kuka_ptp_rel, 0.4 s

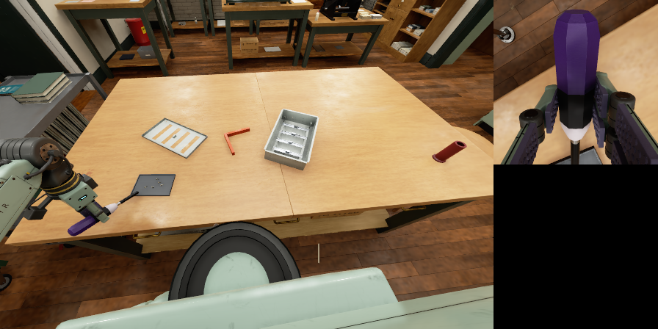R joints -110 99 90 108 -93 -96 35, 462 417 839, -15 10 -98, 54 84 0, 30. Torso joints 617. Base. Head -8 54. Camera 229 -10 1337, 58 -8 -81, -14 -99 0

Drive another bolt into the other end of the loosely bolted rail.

PTP_REL {A1 0.55, A2 -0.19, A3 0.13, A4 0.85, A5 -0.28, A6 -0.33, A7 -4.14}
GRIP(0.0)
